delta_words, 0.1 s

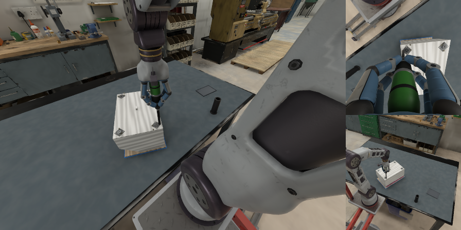R -60 276 342, 0 100 -2, -98 0 -18, 4, tips 18 -10 145, 18 10 145, -18 12 145, -18 -12 145. Base. Camera 570, 0 72 70, 100 0 0

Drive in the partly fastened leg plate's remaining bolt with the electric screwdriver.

R down 4 tipaway 0 close 4t496525484i505464475m505461473r505538473 B500500500
